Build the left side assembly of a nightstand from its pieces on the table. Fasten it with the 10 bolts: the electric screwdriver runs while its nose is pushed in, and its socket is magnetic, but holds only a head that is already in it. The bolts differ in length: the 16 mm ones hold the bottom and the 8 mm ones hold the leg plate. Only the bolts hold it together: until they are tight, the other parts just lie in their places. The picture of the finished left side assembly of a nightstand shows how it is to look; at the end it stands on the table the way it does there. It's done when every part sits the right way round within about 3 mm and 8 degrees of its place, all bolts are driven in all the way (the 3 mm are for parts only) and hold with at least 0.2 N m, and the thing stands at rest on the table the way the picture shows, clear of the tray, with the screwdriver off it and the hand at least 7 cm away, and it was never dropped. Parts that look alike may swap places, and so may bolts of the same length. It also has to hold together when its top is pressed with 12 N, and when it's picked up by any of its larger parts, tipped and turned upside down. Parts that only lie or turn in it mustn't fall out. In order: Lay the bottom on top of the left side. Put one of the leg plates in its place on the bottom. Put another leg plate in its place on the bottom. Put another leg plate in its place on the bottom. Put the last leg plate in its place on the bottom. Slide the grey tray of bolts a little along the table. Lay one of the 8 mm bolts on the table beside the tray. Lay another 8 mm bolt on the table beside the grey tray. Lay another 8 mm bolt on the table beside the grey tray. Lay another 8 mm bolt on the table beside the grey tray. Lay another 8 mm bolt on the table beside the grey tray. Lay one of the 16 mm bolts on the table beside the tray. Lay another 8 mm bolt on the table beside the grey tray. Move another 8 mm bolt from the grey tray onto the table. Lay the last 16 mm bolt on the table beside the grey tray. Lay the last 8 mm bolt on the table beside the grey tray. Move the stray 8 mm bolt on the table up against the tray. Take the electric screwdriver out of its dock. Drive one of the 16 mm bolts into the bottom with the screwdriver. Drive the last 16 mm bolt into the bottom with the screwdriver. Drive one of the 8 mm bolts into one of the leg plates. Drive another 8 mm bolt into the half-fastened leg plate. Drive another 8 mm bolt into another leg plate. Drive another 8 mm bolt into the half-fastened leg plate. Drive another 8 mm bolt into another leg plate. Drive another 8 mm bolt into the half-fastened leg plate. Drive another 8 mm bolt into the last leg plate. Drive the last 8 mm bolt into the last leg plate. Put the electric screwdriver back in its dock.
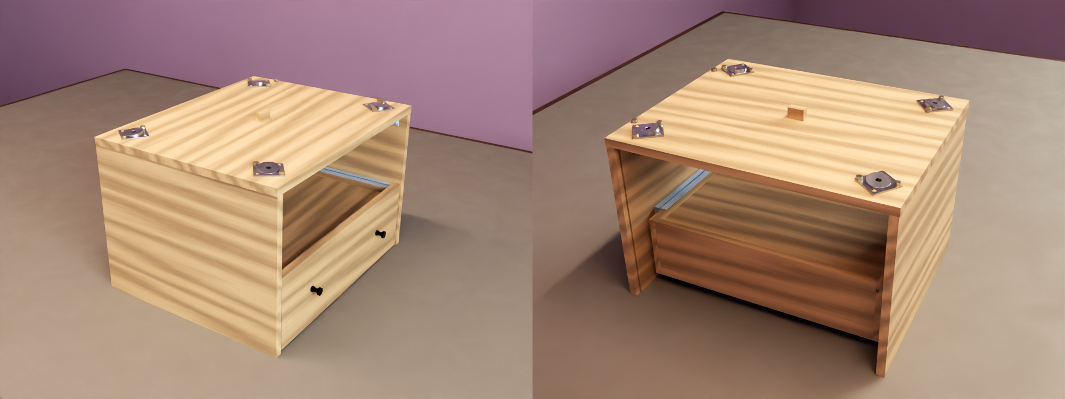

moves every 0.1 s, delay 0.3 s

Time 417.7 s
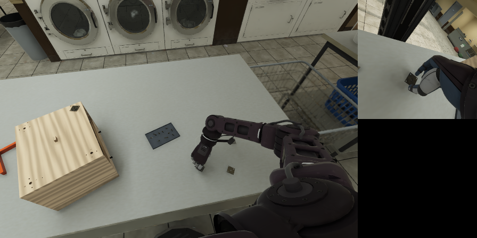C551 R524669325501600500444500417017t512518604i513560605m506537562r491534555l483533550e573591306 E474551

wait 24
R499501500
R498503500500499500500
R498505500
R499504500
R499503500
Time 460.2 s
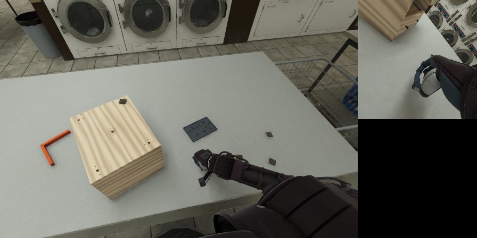C551 R520664322500600500451500587000t515536589i517543590m505537553r491536547l482535543e589599273 E474551

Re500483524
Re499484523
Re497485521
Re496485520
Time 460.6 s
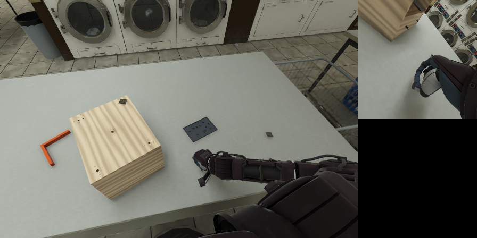C551 R519664322500600500451500587000t515536589i517543590m505537553r491536547l482535543e590592284 E474551

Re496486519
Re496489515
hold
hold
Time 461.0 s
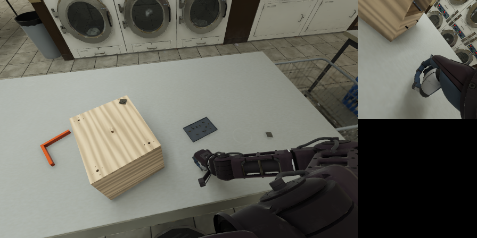C551 R520665322500600500451500587000t515536589i517543590m505537553r491536547l482535543e589586293 E474551

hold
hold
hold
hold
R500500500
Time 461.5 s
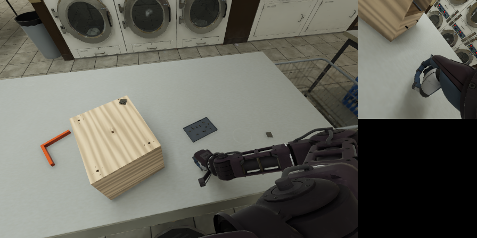C551 R520665322499600500451500587000t515536589i517543590m505537553r491536547l482535543e588583297 E474551

R512501503500505500500t501507497i500494497m500500501r500500501
R529501508500511500500t501502499i500498499m500500505r500499503l500500502
R539502511500515500500t500495501i498505501m500499508r500498507l501498506
R542503511500516500500t500496501i498505501m500500507r500499504l500498504
R543503511500516500500t500492501i499508501m500500505r500500502l500499502
R543503510500516499500t500497500i499503500m500500502r500500502l500500501
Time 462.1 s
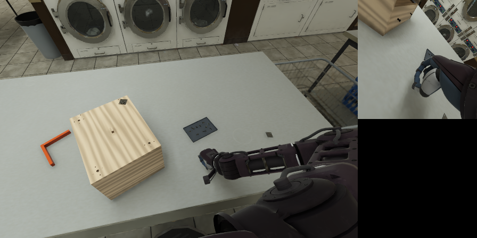C551 R527665324499600500460500592000t515535590i518543591m505537556r491535549l482535544e590581295 E474551

R543503510500516499500t500494500i499506500
R543502511501516500500t500498500i499502500l500500501
R543502511501516500500t500494500i499505500r500500501l500500501
R543502511500517499500t500497500i500502500r500500501l500500501
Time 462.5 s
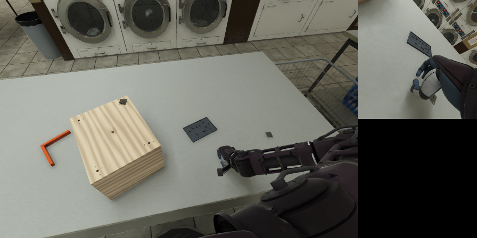C551 R546667329499600499483500598002t515529590i516550591m505537562r491534553l482533548e595574293 E474551

R533505509500513499500t500496500i500503500l500499501
R520509507500508500500
R509508503500504500500
hold
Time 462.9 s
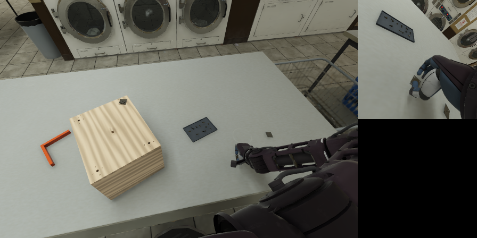C551 R564668334499600500506500600009t515524590i515555591m505537562r491534555l482533549e598569291 E474551

hold
hold
hold
hold
hold
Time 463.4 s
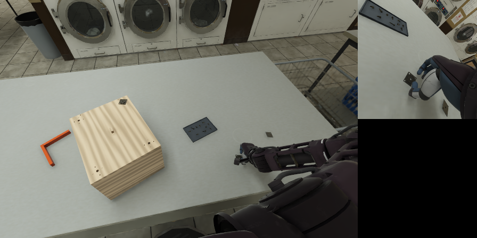C551 R568670335499600500511500599012t515522590i515556592m505537562r491534555l482532550e598570291 E474551

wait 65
R499500500
R498502500
R497504500e497503503
R496504501
R496504501
R497505500
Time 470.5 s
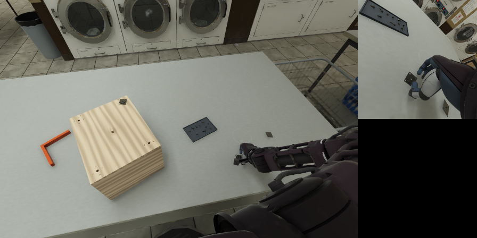C551 R567671335499600500511500599012t515522590i515556592m505537562r491534555l482532550e597571291 E474551

R498504499
R499504500
R500503500
R499502500
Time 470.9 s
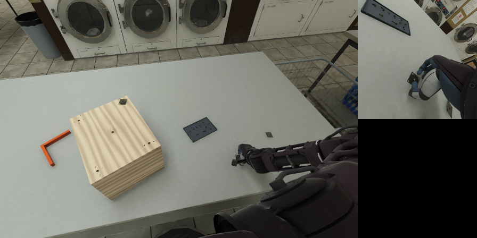C551 R566673336499600500511500599012t515522590i515556592m505537562r491534555l482532550e596573292 E474551

R499502500
R499502500
R499502499
R499502499
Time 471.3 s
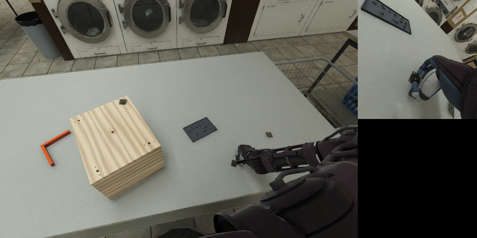C551 R566675336499600500511500599012t515522590i515556592m505537562r491534555l482532550e596574292 E474551

R499502500
R499503500i499501500
R499499500i499501501
hold
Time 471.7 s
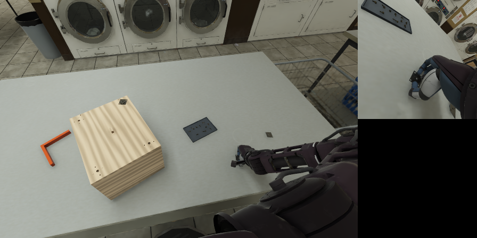C551 R566675336499600500511500599012t515522590i515556591m505537562r491534555l482532550e596575292 E474551

R500500500
hold
hold
hold
